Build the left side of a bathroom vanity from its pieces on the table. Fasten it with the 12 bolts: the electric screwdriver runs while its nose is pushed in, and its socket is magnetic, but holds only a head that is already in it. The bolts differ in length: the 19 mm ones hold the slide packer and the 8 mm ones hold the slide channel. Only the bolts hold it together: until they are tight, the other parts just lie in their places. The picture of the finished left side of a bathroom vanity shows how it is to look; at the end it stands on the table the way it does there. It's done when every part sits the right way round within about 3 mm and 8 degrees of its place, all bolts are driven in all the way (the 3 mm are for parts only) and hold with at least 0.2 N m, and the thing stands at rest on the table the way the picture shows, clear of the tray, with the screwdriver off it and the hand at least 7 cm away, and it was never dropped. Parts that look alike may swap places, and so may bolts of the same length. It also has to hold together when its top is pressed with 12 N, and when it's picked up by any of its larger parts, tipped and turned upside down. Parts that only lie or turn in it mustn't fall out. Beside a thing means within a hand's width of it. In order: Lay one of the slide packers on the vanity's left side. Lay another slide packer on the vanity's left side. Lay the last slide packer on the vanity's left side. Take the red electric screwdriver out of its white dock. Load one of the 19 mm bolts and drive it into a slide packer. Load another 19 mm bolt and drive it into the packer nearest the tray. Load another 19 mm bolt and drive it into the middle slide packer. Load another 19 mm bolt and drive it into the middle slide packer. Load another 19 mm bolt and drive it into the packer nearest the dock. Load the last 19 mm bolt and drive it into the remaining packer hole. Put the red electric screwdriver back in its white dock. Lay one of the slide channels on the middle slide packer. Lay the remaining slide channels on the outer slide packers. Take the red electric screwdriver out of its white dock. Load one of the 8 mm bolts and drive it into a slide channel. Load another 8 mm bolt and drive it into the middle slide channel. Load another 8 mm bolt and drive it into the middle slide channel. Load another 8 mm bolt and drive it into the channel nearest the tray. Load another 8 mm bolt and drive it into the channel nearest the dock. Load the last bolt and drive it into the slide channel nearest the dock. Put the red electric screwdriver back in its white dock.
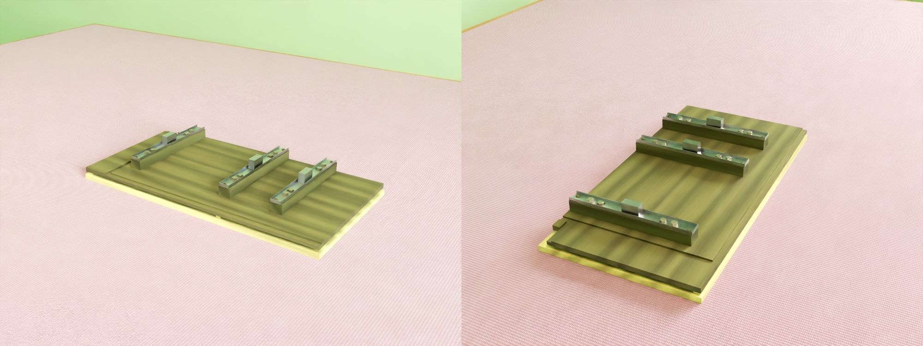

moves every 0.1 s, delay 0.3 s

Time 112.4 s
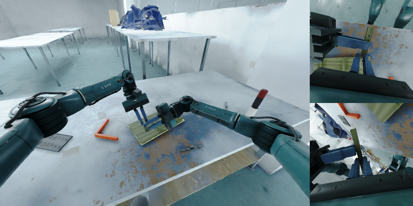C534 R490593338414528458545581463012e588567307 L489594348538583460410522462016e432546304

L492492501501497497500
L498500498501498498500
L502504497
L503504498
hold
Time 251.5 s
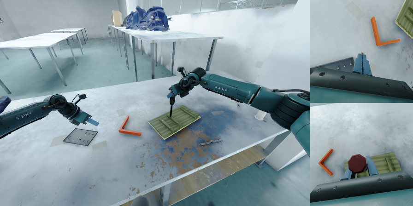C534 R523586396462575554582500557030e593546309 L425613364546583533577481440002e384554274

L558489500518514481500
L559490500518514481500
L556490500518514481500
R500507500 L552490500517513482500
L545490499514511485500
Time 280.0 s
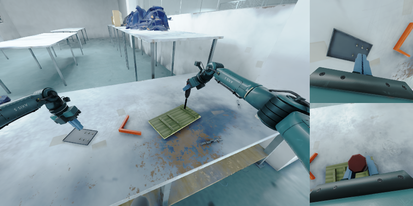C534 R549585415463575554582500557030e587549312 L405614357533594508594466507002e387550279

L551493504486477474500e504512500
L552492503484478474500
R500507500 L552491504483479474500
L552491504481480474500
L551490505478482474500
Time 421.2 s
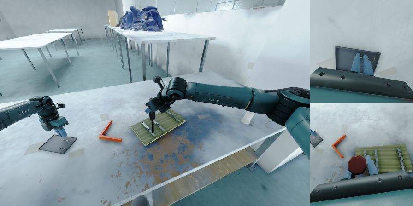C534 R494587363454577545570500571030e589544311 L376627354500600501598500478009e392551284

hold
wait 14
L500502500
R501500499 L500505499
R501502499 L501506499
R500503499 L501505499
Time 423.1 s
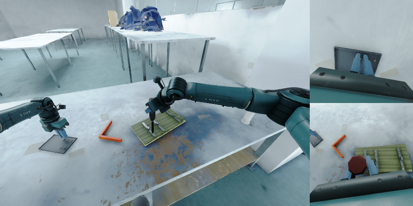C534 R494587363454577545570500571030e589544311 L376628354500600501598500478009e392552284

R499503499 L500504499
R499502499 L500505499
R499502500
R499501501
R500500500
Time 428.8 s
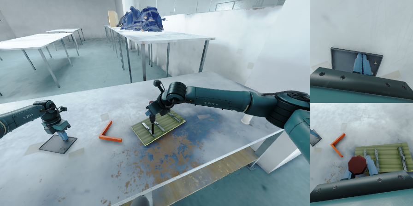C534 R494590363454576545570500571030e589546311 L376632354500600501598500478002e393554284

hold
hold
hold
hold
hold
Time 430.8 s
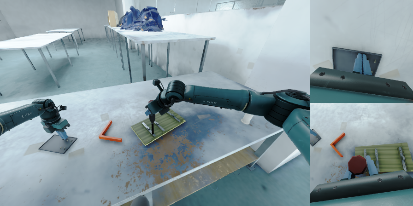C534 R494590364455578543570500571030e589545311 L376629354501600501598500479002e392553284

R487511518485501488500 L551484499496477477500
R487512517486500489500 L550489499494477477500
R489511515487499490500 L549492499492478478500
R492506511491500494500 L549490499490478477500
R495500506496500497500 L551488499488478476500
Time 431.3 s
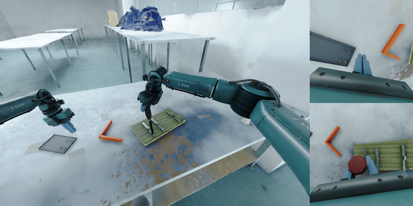C534 R487593372472594521571505570030e567542317 L396616354530595502595470511002e388547281

R497492504500500500500 L552487499485479476500
R497485503502500501500 L552489499483480476500
R498482502502500501500 L553489499481481476500
R497479499502500502500 L552489499480483476500
R498472493505500504500 L551488499478485476500
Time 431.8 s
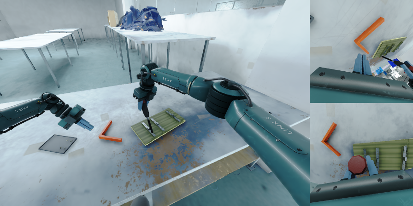C534 R484594377480597511571507570030e548541317 L423611354566575502563443553002e388551280

R498464487509500506500 L551487499476487477500e511514506
R499458482512500508500 L551486499474489477500
R499454480512500510500 L550486500474490477500
R498453479512500510500 L548487500474492478500
R496454479512500509500 L546487501474494479500
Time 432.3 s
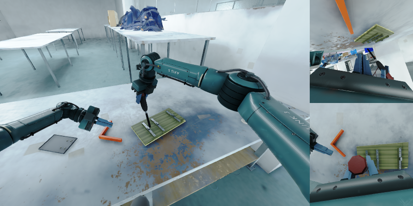C534 R483580373473594521571505570030e556536317 L450604353591542501520454587002e392560281

R496458480512500508500 L540488501477496482500
R496465483510500508500e517485493 L532489500483497486500
R491476486507500506500 L523488499490498492500e504504501
R486488489504500503500 L515489500495499496500
R484497493502500501500 L508491501
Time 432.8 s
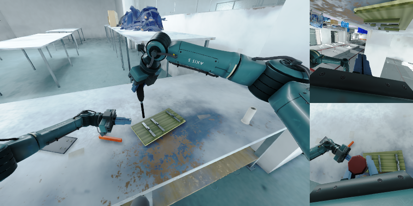C534 R481557363458581541571501571030e573527315 L473598354600506501499494600002e400569285

R488502497 L504497500500500500500
R492502499 L502498500
R496501499
R498500499 L500499500
hold
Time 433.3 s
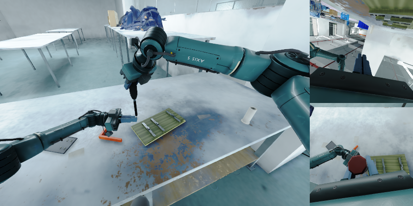C534 R475552359455577545571500571030e572523314 L479594354600500502498501600002e402570285

hold
hold
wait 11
L500500500500500500509
L500499501
L499498501
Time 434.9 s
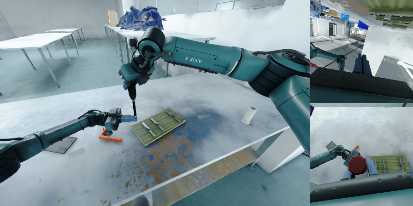C534 R474553359455577545571500571030e571523315 L479593354600501502498501600002e402570285

L500496501
L500495500
L500495500
hold
L499497500
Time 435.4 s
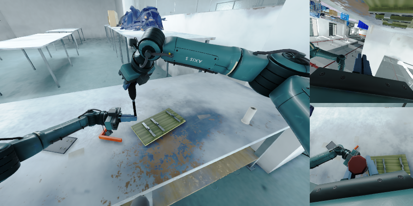C534 R474553359455577545571500571030e571523315 L479593354600501502498501600003e402569286

L498499500
L497499500
L497500500
R501502500500500500500 L497499500
hold
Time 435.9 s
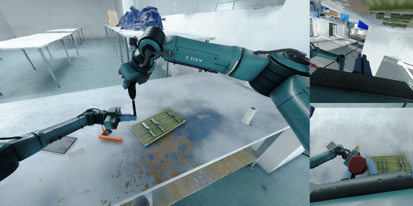C534 R474552359454577545571500571030e571523315 L479592354600501502498501600003e401569285

L499498500
L500496500500500500509
L501494500
L502493500
L502493500
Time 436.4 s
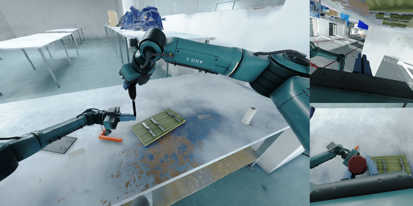C534 R474553359454576545571501571030e571524315 L478592354600501502498501600003e401569285

hold
L500497499
L500501499
L500502500
hold
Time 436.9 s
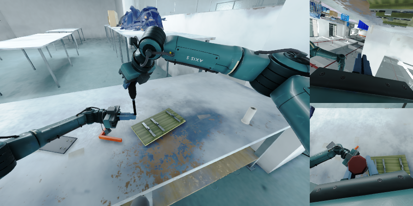C534 R474552359454576545571500571030e571523314 L478590354600502502498501600003e400568285

hold
hold
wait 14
L500498500500500499515
L501500500500500499507
L501502500
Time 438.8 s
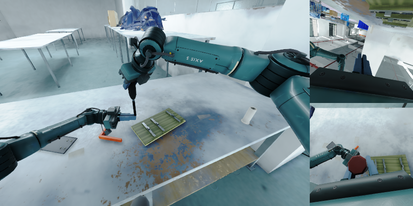C534 R474552359454576545571501571030e571523315 L478591354600501502498501600003e401568285

hold
L499503500
R502501500 L494504500
R508506502 L486506500501500501496
R519514507 L473509500506501505509
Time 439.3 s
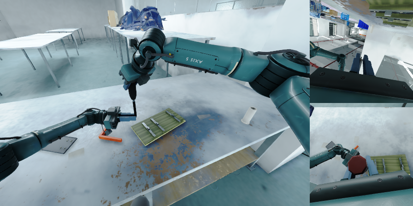C534 R474553359455577545571500571030e571523315 L478591354600500502498501600011e401569285

R530522512 L460513500513503510500
R534526513 L454517499520505517500
R538529514 L450519499527507522500
R539529514 L448519499530510525500
R539530514 L446519499530512526500
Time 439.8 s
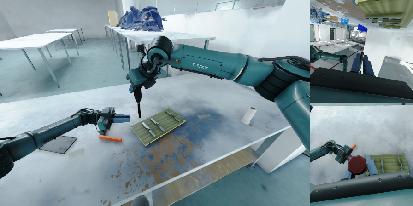C534 R481559361454577545571501571030e577527314 L468595354600507501500492600010e399567284

R535528513 L446519499528514526500
R531525512500500499500 L446518499527516527500
R523522510 L445518500525518528500
R515520507 L446518500523520528500
R507517503 L446518500520521527500e494483498
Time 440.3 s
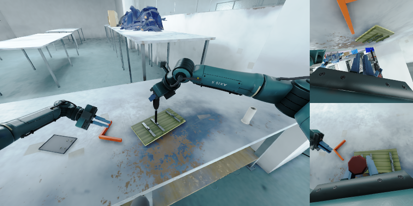C534 R500574369454576545571501571030e592537310 L441605354587549498530450581010e392558282

R503513500 L444517499517522528500
R500510499 L442516498514524529500
R500507499 L443515499511524529500
R500504500 L447514499508523527500
L451513500505521525500
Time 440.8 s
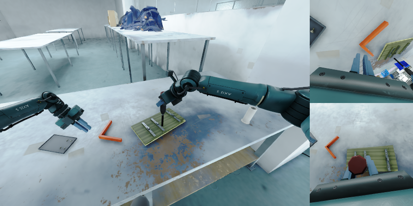C534 R507584372455577545571500571030e596542307 L412614353552586500578453540010e388549281

L461515500503517520500
L472517500501513515500
L483518500501508509500
L493515500
L498509500
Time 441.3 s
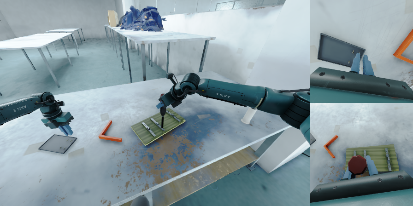C534 R507586372455577545571500571030e596543307 L386621353508600500600492500010e388546281

L501503500
L501501500
hold
hold
hold
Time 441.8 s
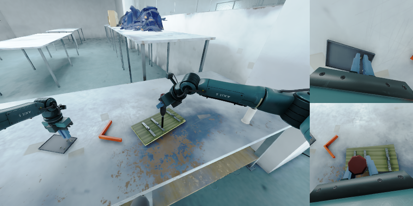C534 R507586372455577545571500571030e596543307 L381628353500600501600500493010e389549282

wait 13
L500500500500501500500
R499499500 L500502501500504500500
R499500500 L501505501500507500500
R499501500 L501506501500506500500
R500503500 L501506500
R500503500 L500505500500501500500
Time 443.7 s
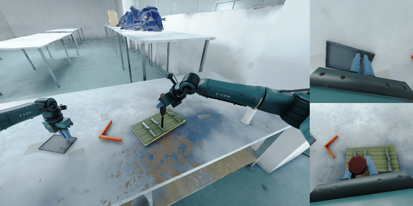C534 R507586372455577545571500571030e596543307 L381628353501600501599500489010e390549282

R500503500 L500504500
R499502500 L500502500
R499501500
R500500499
R501500498
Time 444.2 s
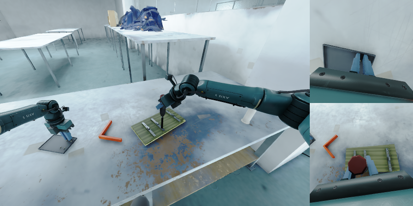C534 R507588372455577545571500571030e596544308 L382631353501600501599499485010e391551283

R502500499
R502500500
R500501500
hold
hold
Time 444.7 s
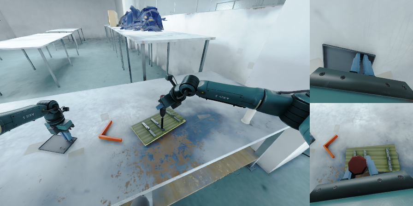C534 R507588372455577545571500571030e596544307 L382631353501600501599500485010e391551283

hold
hold
hold
hold
hold
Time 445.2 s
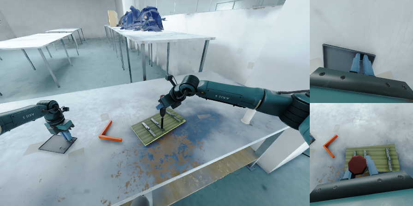C534 R507588372455577545571500571030e596544308 L382631353501600501599500485010e391551283

hold
hold
hold
hold
hold
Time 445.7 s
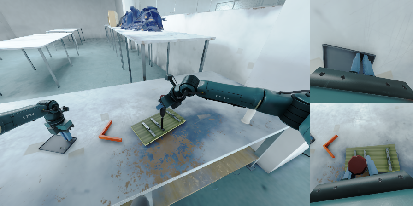C534 R507588372455577545571500571030e596544308 L382631353501600501599500485010e391551283

hold
hold
hold
hold
hold
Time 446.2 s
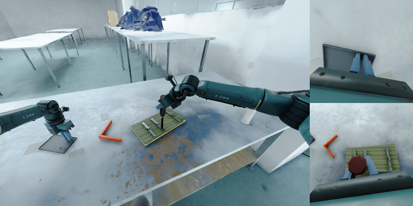C534 R507588372455577546571500571030e596544308 L382631353501600501599500485010e391551283

hold
hold
hold
hold
hold
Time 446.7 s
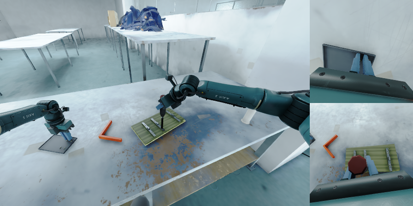C534 R507588372455577546571500571030e596544308 L382631353501600501599500485010e391551283

hold
hold
hold
hold
hold
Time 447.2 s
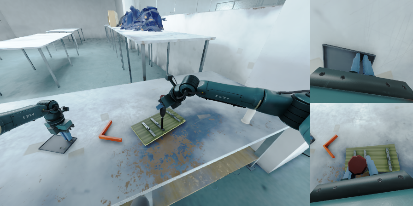C534 R507588372455577546571500571030e596544308 L382631353501600501599500485010e391551283

hold
hold
hold
hold
hold
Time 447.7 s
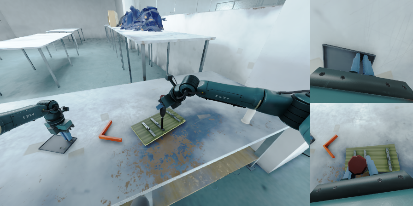C534 R507588372455577546571500571030e596544308 L382631353501600501599500485010e391551283

hold
hold
hold
hold
hold
